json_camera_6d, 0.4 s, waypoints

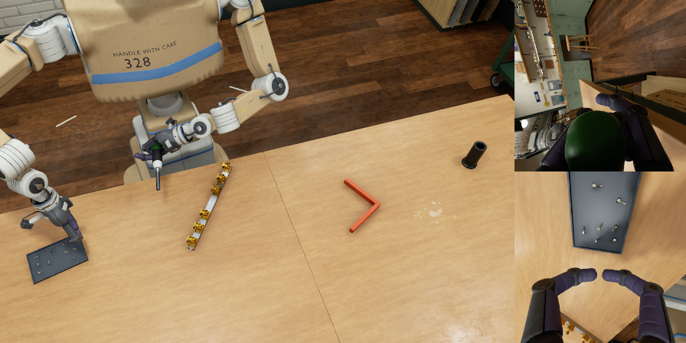R -492 168 1204, 20 61 77, -52 -60 61, 6, tips 0 -12 128, 0 10 128. L -371 -51 1347, -90 36 26, 41 48 78, 0, tips 0 2 140, 0 19 71. Base. Camera 1131, 1 -59 -81
{"right": {"position": [-0.492, 0.168, 1.204], "rotation": [-0.832, 0.517, -0.199, -0.518, -0.599, 0.610], "gripper": 0.006, "thumb": [0.000, -0.012, 0.128], "index": [0.000, 0.010, 0.128]}, "left": {"position": [-0.371, -0.051, 1.347], "rotation": [-0.157, -0.803, 0.575, 0.411, 0.476, 0.777], "gripper": 0.000, "thumb": [0.000, 0.002, 0.140], "index": [0.000, 0.019, 0.071]}, "base": [0.000, 0.000, 0.000]}

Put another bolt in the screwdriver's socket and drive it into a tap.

{"right": {"position": [-0.551, 0.218, 1.195], "rotation": [-0.302, 0.775, -0.554, -0.952, -0.214, 0.219], "gripper": 0.010, "thumb": [0.000, -0.014, 0.130], "index": [0.000, 0.013, 0.130]}, "left": {"position": [-0.370, -0.050, 1.346], "rotation": [-0.158, -0.799, 0.581, 0.420, 0.478, 0.772], "gripper": 0.000, "thumb": [0.000, -0.004, 0.138], "index": [-0.001, -0.011, 0.020]}, "base": [0.000, 0.000, 0.000]}
